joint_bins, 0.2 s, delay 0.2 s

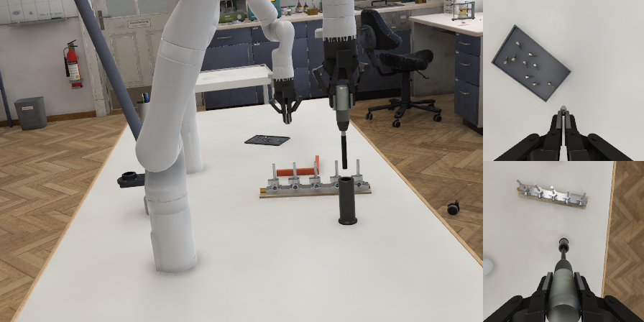R joints -4 21 -30 82 11 80 64, 483 -205 315, 0 0 -100, 100 0 0, 32. L joints -15 30 18 111 -16 42 -53, 424 510 101, 1 -3 -100, 100 10 1, 3. Camera 217 -1520 623, 1 95 -31, 99 -4 -10

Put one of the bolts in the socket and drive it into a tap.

128 128 128 128 128 128 128 66 139 127 122 128 143 122 142 0
